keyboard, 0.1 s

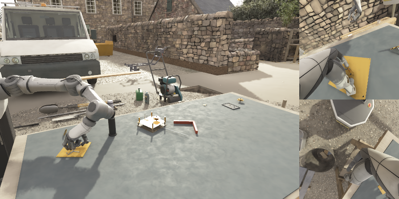R -772 465 673, 39 48 -79, 2 85 53, 1, tips 16 38 134, 17 64 135, 7 47 80, -11 44 71. L -371 537 799, -12 98 16, 77 -1 64, 25, tips 15 -22 122, 17 -80 123, 7 -47 80, -11 -44 71. Base. Camera 549, 0 33 94, 100 1 0

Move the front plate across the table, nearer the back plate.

L> f2 w1
